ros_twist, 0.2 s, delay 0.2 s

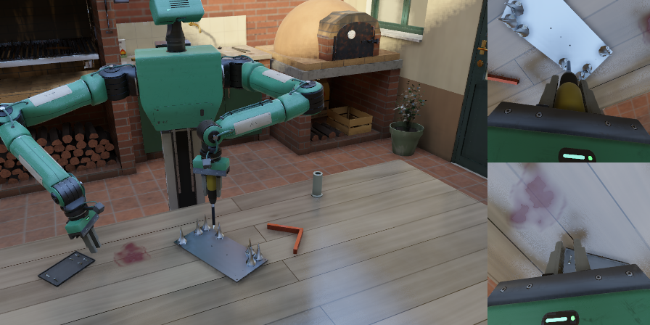R 550 -357 829, 7 24 -97, 93 -37 -3, 17. L 530 36 959, 2 -2 -100, -47 -88 1, 34. Base. Camera 1768 -149 1637, -88 21 -42, 24 97 -2

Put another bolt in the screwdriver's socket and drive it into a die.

right_twist: {linear: {x: -0.027, y: -0.102, z: -0.082}, angular: {x: -0.27, y: 0.13, z: -0.08}}
right_gripper: {position: 0.012}
left_twist: {linear: {x: -0.004, y: 0.004, z: -0.041}, angular: {x: 0.00, y: 0.00, z: 0.00}}
left_gripper: {position: 0.000}
cmd_vel: {linear: {x: 0.000, y: 0.000}, angular: {z: 0.00}}
